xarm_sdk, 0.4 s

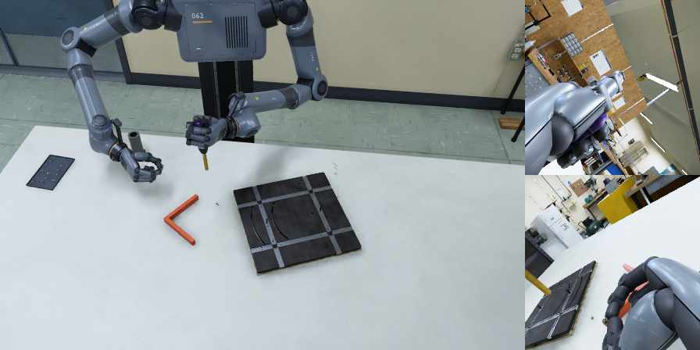R 427 -204 93, -6 95 -30, 100 3 -9, 0, tips 17 40 107, 24 51 109, 6 44 68, -13 42 60. L 466 -119 302, -5 -97 25, -98 1 -18, 0, tips 68 -94 79, 25 -47 84, 6 -38 74, -13 -39 73. Base. Camera 1411 43 1087, -69 5 -73, 7 100 0
right.set_servo_cartesian([426.8, -204.3, 93.2, -163.9, -71.6, 76.6])
right.set_gripper_position(0)
right.move_thumb(17.1, 39.7, 106.8)
right.move_index(24.2, 50.6, 108.7)
right.move_middle(5.6, 43.8, 68.0)
right.move_ring(-13.4, 41.8, 60.4)
left.set_servo_cartesian([466.0, -118.9, 301.9, -36.1, -72.0, 124.3])
left.set_gripper_position(0)
left.move_thumb(68.2, -94.5, 79.1)
left.move_index(24.6, -46.9, 83.9)
left.move_middle(5.6, -37.7, 74.1)
left.move_ring(-12.8, -38.7, 72.7)
base.move(0.0, 0.0, 0.0)

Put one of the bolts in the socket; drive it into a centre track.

right.set_servo_cartesian([451.0, -164.0, 91.0, -129.1, -68.8, 52.7])
right.move_thumb(18.2, 42.0, 105.9)
right.move_index(24.3, 47.6, 107.7)
right.move_middle(5.6, 43.8, 67.9)
right.move_ring(-13.2, 41.1, 61.1)
left.set_servo_cartesian([471.0, -119.4, 297.8, -36.7, -72.1, 124.8])
left.move_thumb(67.2, -95.3, 79.3)
left.move_index(24.7, -47.3, 82.1)
left.move_middle(5.6, -39.4, 70.8)
left.move_ring(-12.9, -39.5, 70.9)
